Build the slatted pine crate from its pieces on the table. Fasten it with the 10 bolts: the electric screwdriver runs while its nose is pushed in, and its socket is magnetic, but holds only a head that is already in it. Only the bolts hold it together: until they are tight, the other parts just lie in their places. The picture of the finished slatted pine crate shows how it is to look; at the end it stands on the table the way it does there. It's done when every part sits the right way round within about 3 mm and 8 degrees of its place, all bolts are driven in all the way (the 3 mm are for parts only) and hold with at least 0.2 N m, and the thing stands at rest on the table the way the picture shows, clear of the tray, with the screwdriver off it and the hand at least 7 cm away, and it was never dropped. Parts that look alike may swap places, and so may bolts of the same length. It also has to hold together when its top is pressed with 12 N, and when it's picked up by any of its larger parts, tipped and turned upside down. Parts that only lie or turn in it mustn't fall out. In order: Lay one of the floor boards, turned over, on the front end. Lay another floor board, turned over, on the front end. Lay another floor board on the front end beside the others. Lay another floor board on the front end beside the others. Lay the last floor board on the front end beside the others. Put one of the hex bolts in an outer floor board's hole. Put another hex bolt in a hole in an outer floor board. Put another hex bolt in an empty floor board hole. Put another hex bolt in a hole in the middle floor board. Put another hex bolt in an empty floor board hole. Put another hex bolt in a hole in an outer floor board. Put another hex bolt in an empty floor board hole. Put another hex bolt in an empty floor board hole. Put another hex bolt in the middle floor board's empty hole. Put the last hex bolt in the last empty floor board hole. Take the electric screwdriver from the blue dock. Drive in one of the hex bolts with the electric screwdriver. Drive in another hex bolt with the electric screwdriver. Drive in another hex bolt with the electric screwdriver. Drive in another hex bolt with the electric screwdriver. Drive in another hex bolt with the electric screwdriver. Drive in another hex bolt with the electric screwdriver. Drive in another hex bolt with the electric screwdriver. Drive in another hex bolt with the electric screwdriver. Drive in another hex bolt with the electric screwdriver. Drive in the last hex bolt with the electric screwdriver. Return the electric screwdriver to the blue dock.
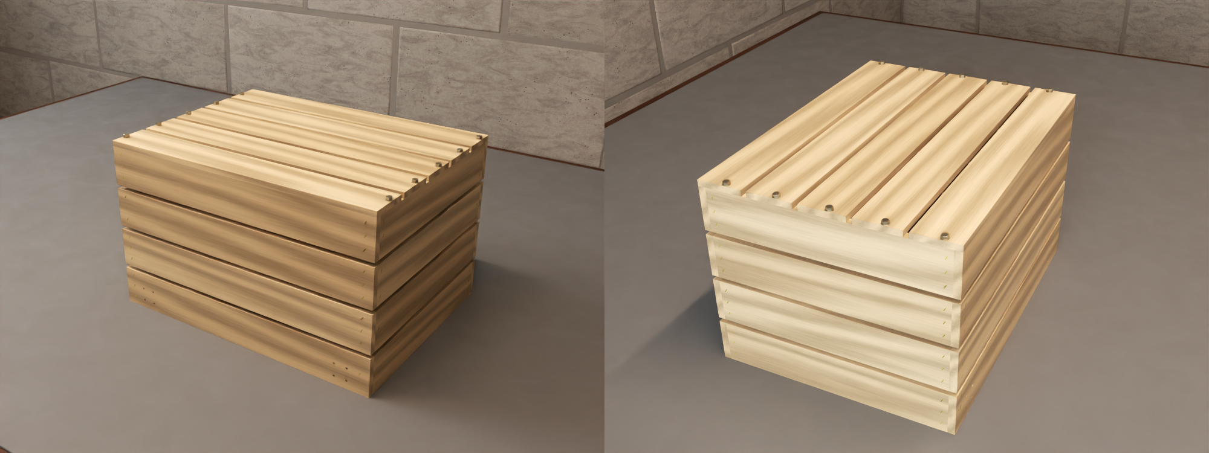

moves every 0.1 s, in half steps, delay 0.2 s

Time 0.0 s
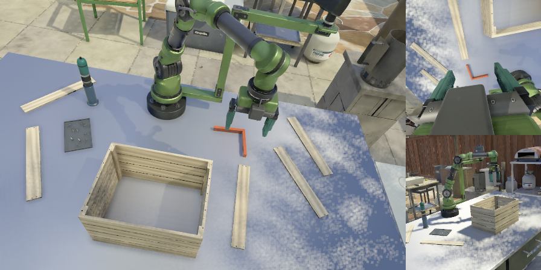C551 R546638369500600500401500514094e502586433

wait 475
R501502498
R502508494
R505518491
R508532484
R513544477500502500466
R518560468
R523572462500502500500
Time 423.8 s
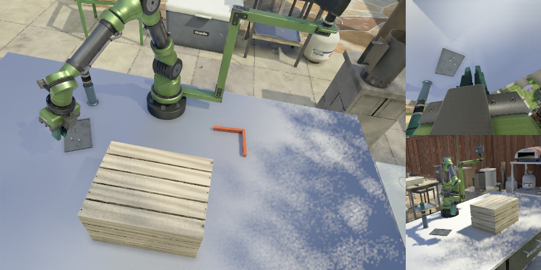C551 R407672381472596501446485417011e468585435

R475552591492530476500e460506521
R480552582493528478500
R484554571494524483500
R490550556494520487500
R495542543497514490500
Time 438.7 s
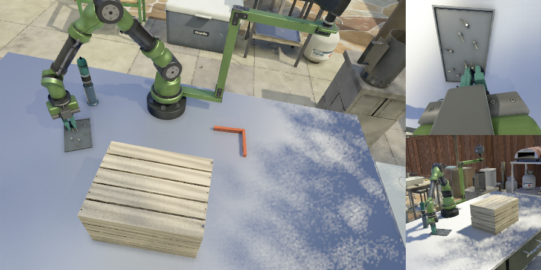C551 R396710419502600497415500448007e444595437

R500502500
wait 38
R500500500
R500494500
R501484498
R501472492501498503500
R504460482503494503500
R510448467506490507500
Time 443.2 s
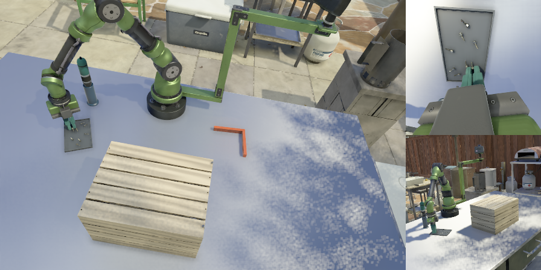C551 R396709418502600496415500448006e445594437

R515438454509484510500
R522432442512480513500
R528430431513476516500
R534432427513474518500
R538432427513474518500
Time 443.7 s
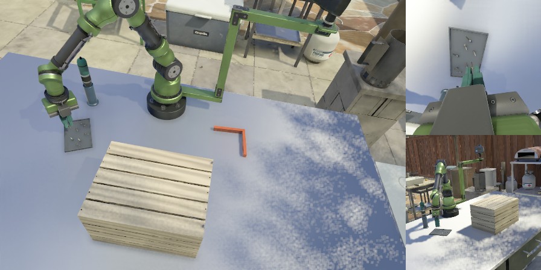C551 R399694409494600503421497438006e456588436

R542432428513474518500
R544432429510474519500
R547434430510474519500
R551434433510474519500
R554434435509474521500
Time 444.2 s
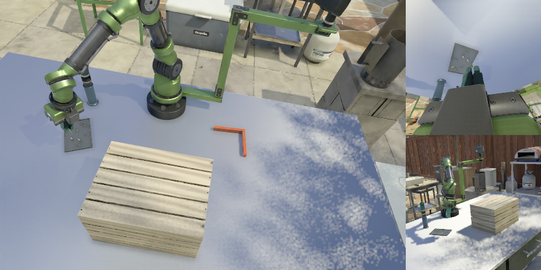C551 R410675389476596510439493421006e469585435

R555434437509474521500
R559434439509474521500
R561436440507474522500
R565442441507474522500
R566450439507474522500
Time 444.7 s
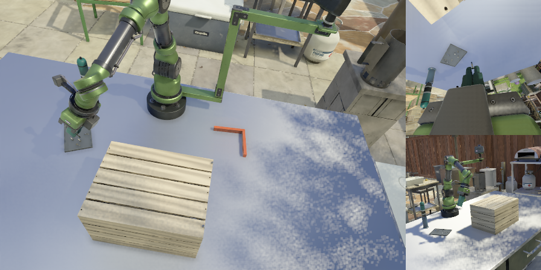C551 R425657372455589510462492408006e477583435

R569464434505474521500
R570474432502474522500
R573486431502474522500
R573494429502474522500
R578500429502474522500
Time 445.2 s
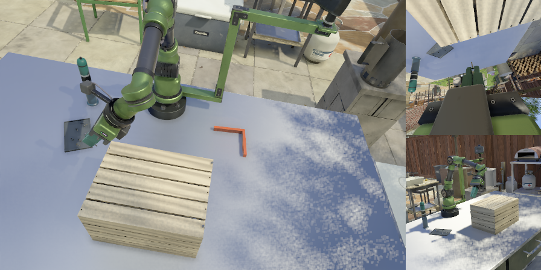C551 R443645354437577501487491401006e483585430

R583504433500474523500
R586504436500476523500
R589502439500476523500
R592502443498474523500
R592504447496474522500
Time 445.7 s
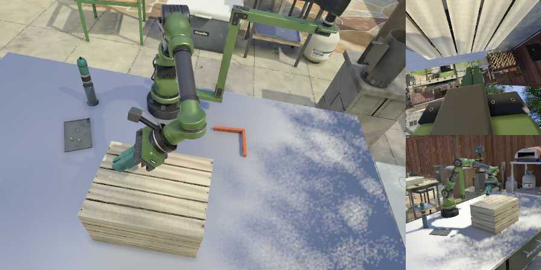C551 R464645336423562486512493401006e493591418

R595504452496474522500
R597504457496476522500
R599504462494476521500
R601504465493476523500
R601504469493476523500
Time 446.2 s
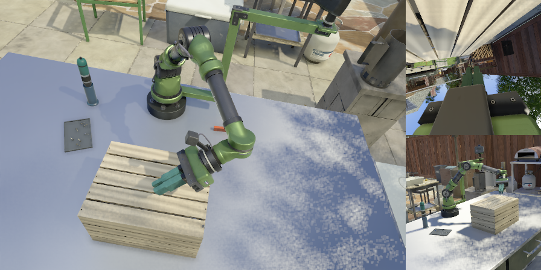C551 R490646322417545466536495407006e507600411

R597508474492476521500
R584514480494480517500
R570520485495484513500
R548524490496488509500
R532524495498492506500
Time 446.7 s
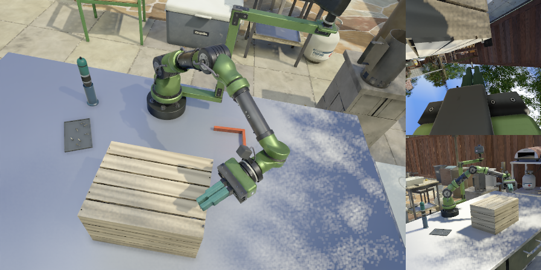C551 R516648315420526447555499416006e521611408

R516520497
R504516500
R498510499500500500500
hold
hold
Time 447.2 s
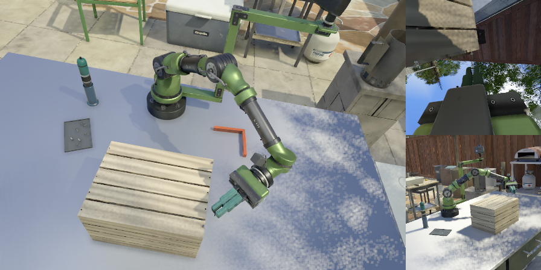C551 R524653313422521441560500420006e526616407

hold
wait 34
R495502507
R490504515
R485508524
R479512528
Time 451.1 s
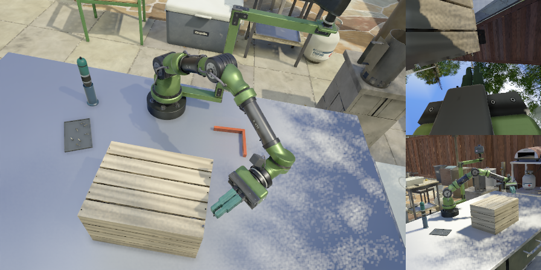C551 R523654314422521441560500420006e526616408

R483514523
R489512513
R495508507
R497506501
R500506500
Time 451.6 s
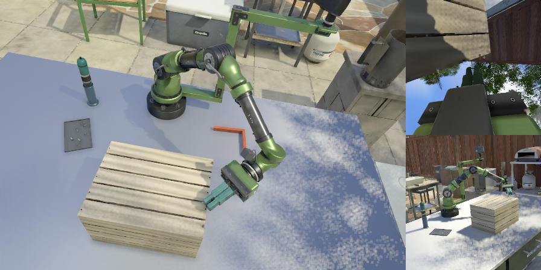C551 R519657320422521441560500420006e524610411

hold
R500502500
R497502501
R498502499
R499502497
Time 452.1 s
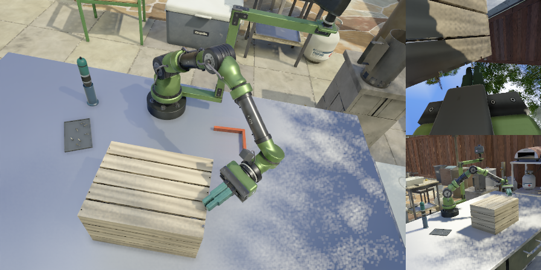C551 R519658320422521441560500420006e524611410

R503500499
R504500500e498502495
R501500503
R499500504
R497500501
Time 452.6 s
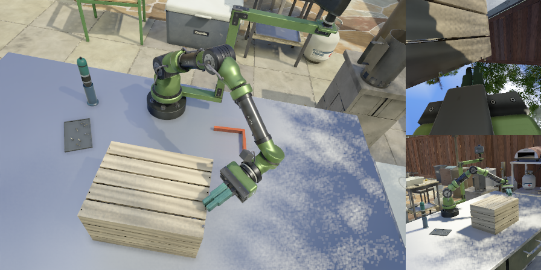C551 R519658320422521442560500420006e524611410

R497500497
R501500498
R504500500
R502502501
hold
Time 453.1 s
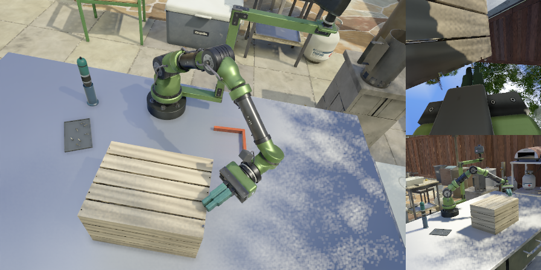C551 R519658320422521441560500420006e523611410

R499502502
hold
hold
hold
hold
hold
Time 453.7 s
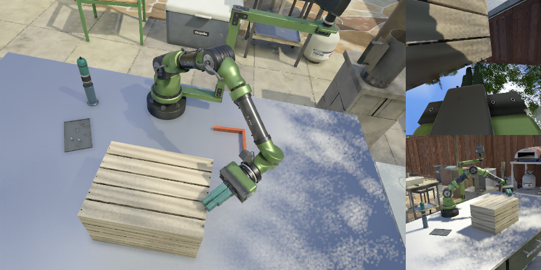C551 R519659320422521441560500420006e523611410

hold
hold
hold
hold
hold
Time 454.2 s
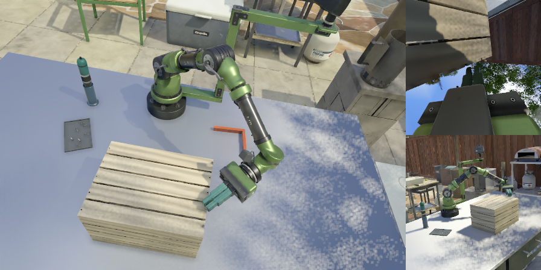C551 R519659320422521441560500420006e523611410

hold
R500500500500500500515
R500500500500500500505
hold
hold
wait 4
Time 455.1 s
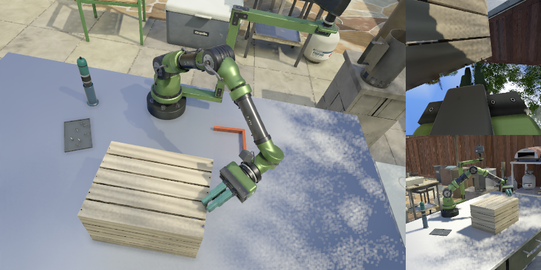C551 R519659320422521441560500420011e523611410

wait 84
R500498500
R500492500
R493486502500502500500
R482480504501504496500
R466478506503508493500
R449476511504512489500
R432478517506518483500
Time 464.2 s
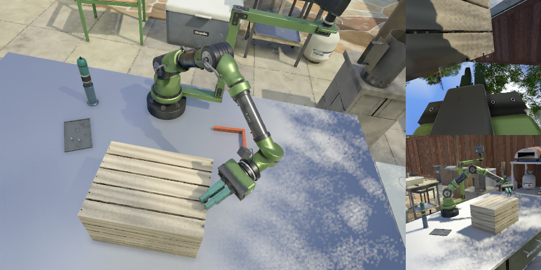C551 R516655320421523443558499419011e522609411

R417480522506522479500
R407486527507524477500
R402490534507524477500
R402492540505526474500
R404490545505526474500
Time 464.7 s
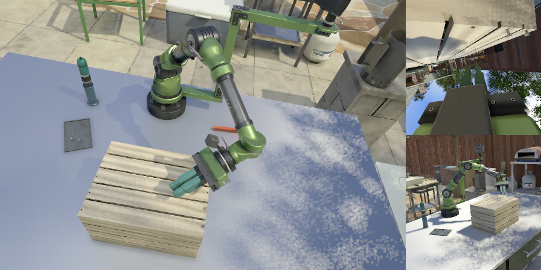C551 R495650326418540460542495409011e511600413

R406488550503526475500
R409488554503526475500
R412488557503528474500
R415488562501528475500
R417490567499528474500
